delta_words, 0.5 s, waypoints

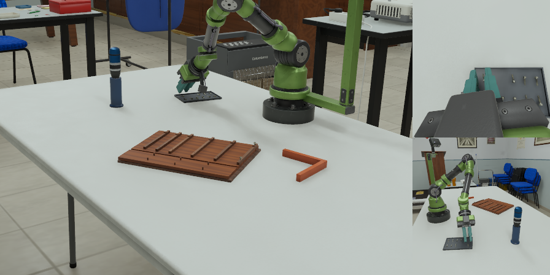R -75 560 2124, -39 71 59, 83 0 56, 16. Camera 598, 1 33 94, 100 -2 0

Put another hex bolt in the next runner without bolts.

R right 1 down 15 away 1 ccw 2 open 6
